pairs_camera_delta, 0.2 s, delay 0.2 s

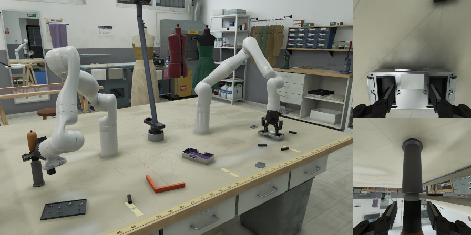R -587 157 1169, -70 26 67, -63 21 -74, 58. L 602 90 1794, 1 96 27, 68 19 -71, 63. Camera 599, 0 -96 -27

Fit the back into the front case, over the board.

R: position x=+28 y=-9 z=-23 rotation rx=-1.2 ry=+1.2 rz=-0.6 | L: position x=+0 y=+0 z=+0 grip=-10
